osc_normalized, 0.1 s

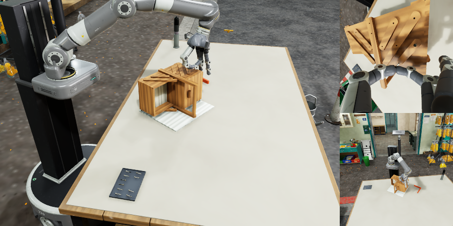R 591 327 209, -17 -36 -92, 38 83 -40, 0, tips 0 -13 157, 30 112 167, 0 8 159, -30 113 167. Base. Camera 1168 -934 855, -40 73 -55, 88 48 0

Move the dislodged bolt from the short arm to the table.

[0.000, 0.000, -0.008, 0.000, 0.000, 0.000, 1.00, 0.000, 0.000, 0.000, 0.000, 0.000, 0.000, 0.000, 0.000, 0.000, 0.000, 0.000, 0.000, 0.000, 0.000, 0.000]
